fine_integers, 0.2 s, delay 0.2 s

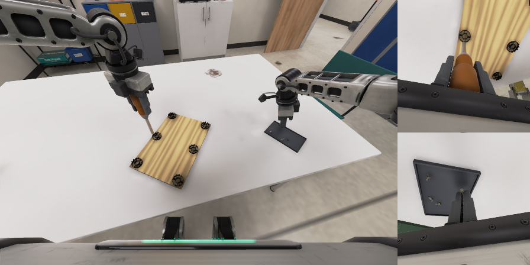R 508 -377 29, -13 -33 -93, 94 -34 -1, 2. L 441 185 179, -1 0 -100, -39 -92 0, 37. Base. Head 0 52. Camera 115 0 471, 62 0 -79, 0 -100 0
50817,-37651,2860,23780,16686,-4443,159,44111,18469,17898,-30761,6314,143,3658,0,0,0,-16,9080

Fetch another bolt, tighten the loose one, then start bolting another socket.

48792,-32191,6568,24612,19938,-3038,0,44097,18437,17968,-30759,6316,133,2677,-1,0,0,-3,9060
